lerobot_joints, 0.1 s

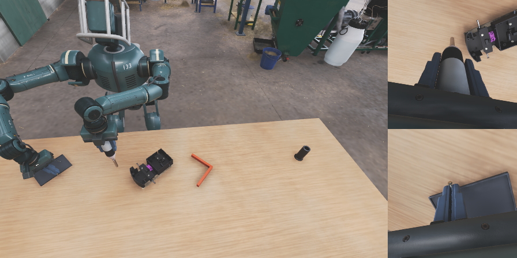R joints 100 54 -115 84 -67 69 -7, 503 -298 39, -4 26 -97, 49 -84 -24, 2. L joints 104 1 -82 50 -84 105 -130, 548 0 246, 0 0 -100, 1 100 0, 37. Torso joints 284. Base. Camera 1007 230 863, -64 15 -75, 16 99 6
{"right_j1.pos": 99.7, "right_j2.pos": 53.8, "right_j3.pos": -115.4, "right_j4.pos": 84.0, "right_j5.pos": -67.2, "right_j6.pos": 68.8, "right_j7.pos": -6.7, "right_grip.pos": 1, "left_j1.pos": 103.9, "left_j2.pos": 0.6, "left_j3.pos": -82.4, "left_j4.pos": 50.0, "left_j5.pos": -84.0, "left_j6.pos": 104.7, "left_j7.pos": -129.5, "left_grip.pos": 33, "t1.pos": 284.0, "forward.pos": 0.0, "left.pos": 0.0, "turn_left.pos": 0.0}

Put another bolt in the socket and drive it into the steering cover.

{"right_j1.pos": 98.0, "right_j2.pos": 52.4, "right_j3.pos": -113.7, "right_j4.pos": 82.2, "right_j5.pos": -60.9, "right_j6.pos": 67.7, "right_j7.pos": -15.9, "right_grip.pos": 0, "left_j1.pos": 104.0, "left_j2.pos": 0.6, "left_j3.pos": -82.3, "left_j4.pos": 50.0, "left_j5.pos": -83.9, "left_j6.pos": 104.8, "left_j7.pos": -129.5, "left_grip.pos": 0, "t1.pos": 284.0, "forward.pos": 0.0, "left.pos": 0.0, "turn_left.pos": 0.0}
